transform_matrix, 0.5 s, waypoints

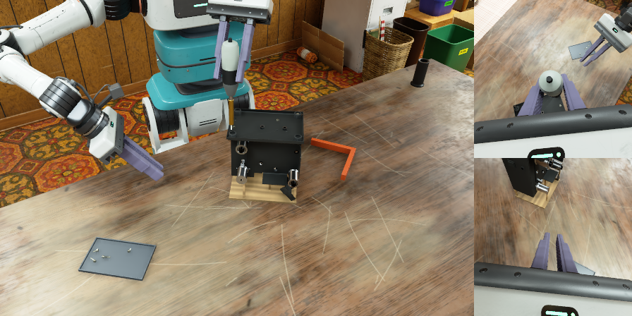R 474 -256 156, 14 60 -79, 98 -20 2, 15. L 467 -74 356, 45 -36 -81, -62 -78 0, 37. Base. Camera 1245 -359 798, -73 28 -63, 37 93 -1
right matrix: 0.148 0.980 0.136 0.474 0.778 -0.200 0.596 -0.256 0.611 0.017 -0.791 0.156; gripper: 0.015
left matrix: 0.635 -0.624 0.455 0.467 -0.507 -0.781 -0.364 -0.074 0.583 0.001 -0.813 0.356; gripper: 0.037
base: 0.000 0.000 0.000

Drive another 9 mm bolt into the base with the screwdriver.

right matrix: 0.148 0.988 0.052 0.501 0.950 -0.156 0.269 -0.346 0.274 0.010 -0.962 0.091; gripper: 0.010
left matrix: 0.636 -0.624 0.454 0.468 -0.508 -0.782 -0.362 -0.070 0.580 -0.001 -0.814 0.349; gripper: 0.027
